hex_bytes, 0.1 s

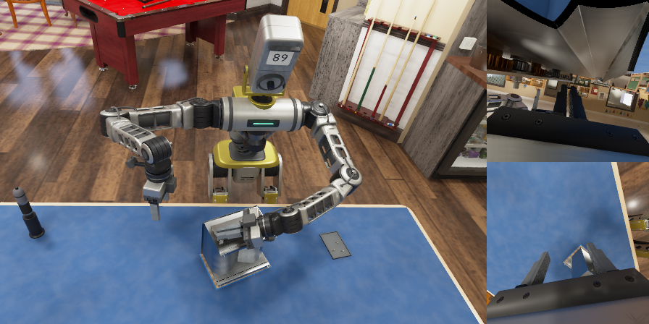R -163 737 663, 0 100 -1, 15 0 99, 72. L 18 788 619, -94 35 -2, 2 0 -100, 6. Base. Camera 1759, 7 63 77, 99 -11 0

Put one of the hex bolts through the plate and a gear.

8008008008008008005A5810800804800800800FFF800800800
